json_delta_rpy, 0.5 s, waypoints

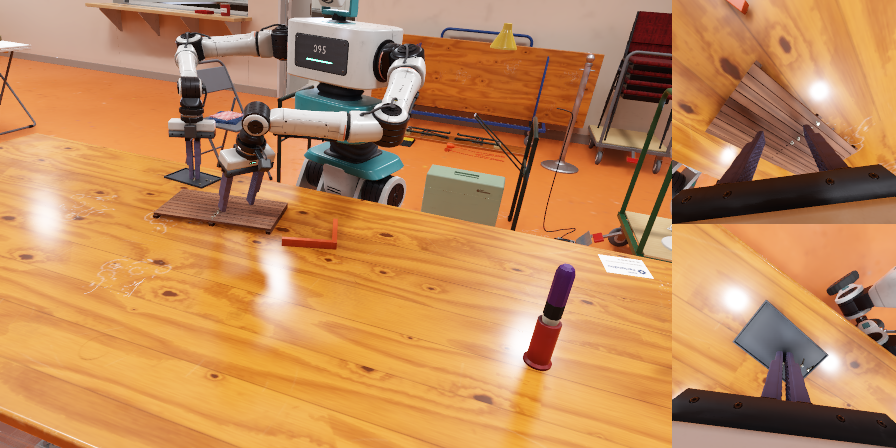R 439 -226 20, 5 5 -100, -72 70 0, 6. L 520 69 50, -6 -37 -93, 99 -17 0, 71. Base. Camera 1262 975 570, -71 -55 -44, -64 77 7

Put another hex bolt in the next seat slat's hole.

{"right": {"position": {"x": 7.4, "y": 19.5, "z": 32.7}, "rotation": {"roll": 6.7, "pitch": 1.8, "yaw": -12.7}, "grip": 0.00}, "left": {"position": {"x": -0.1, "y": 0.1, "z": 0.5}}}
